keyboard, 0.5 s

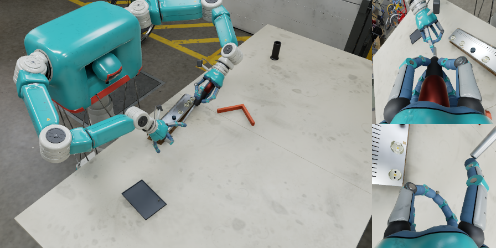R -56 1014 955, 54 79 28, 46 0 -89, 0, tips 0 -5 109, 76 0 121, 0 6 109, -75 0 122. L 60 885 1051, -58 62 -53, -74 -13 66, 22, tips 0 19 121, 18 0 122, 0 -17 121, -18 0 121. Base. Camera 1091, 0 70 71, 100 0 0

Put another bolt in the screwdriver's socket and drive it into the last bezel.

L> a21 f24 s18 x15 middle -1 0 0
